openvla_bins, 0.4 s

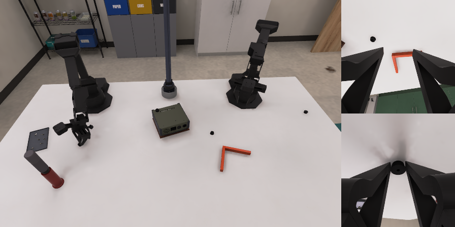R -460 149 980, -24 83 51, 67 52 -53, 20. L 341 -54 914, -10 84 54, 90 30 -31, 40. Camera 810, -2 -70 -71

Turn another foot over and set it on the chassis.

141 112 112 131 154 136 69 95 125 121 160 77 139 154
